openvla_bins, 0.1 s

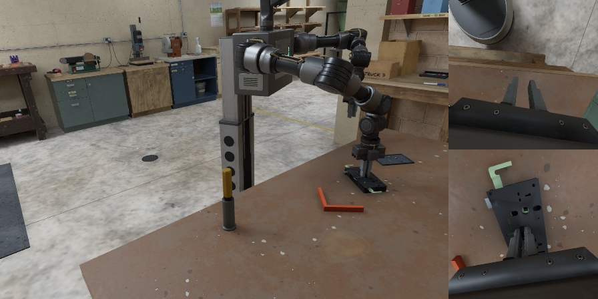R 564 97 1206, 4 92 39, 100 -7 4, 7. L 675 -183 1591, 4 92 38, 87 -22 44, 22. Base. Camera 624, -5 -92 -39

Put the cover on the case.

128 129 128 128 128 128 19 128 128 128 128 128 128 50 128 128 128
